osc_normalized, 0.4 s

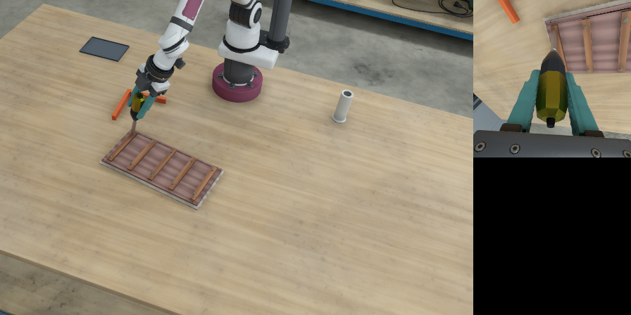R 388 -174 922, 11 -41 -91, 48 82 -31, 33. Camera 1196 291 1781, -65 -14 -75, -31 95 9

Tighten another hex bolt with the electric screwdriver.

[0.036, 0.060, -0.019, -0.143, 0.079, 0.007, 0.42]
